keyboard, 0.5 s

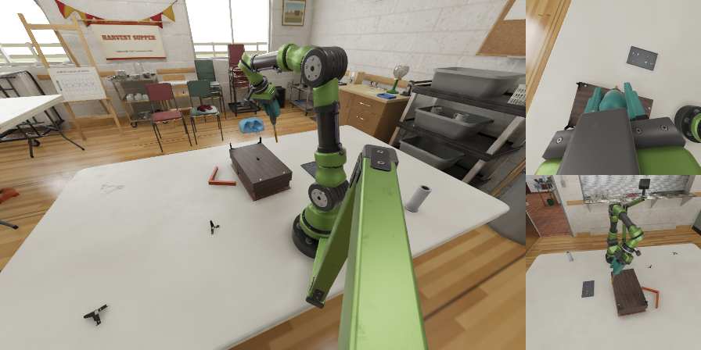R 45 250 783, 42 84 35, 75 -10 -65, 39. Camera 561, 0 60 80, 100 0 0

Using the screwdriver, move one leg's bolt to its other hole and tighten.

> a31 f27 w81 k3 e12 j10 x10
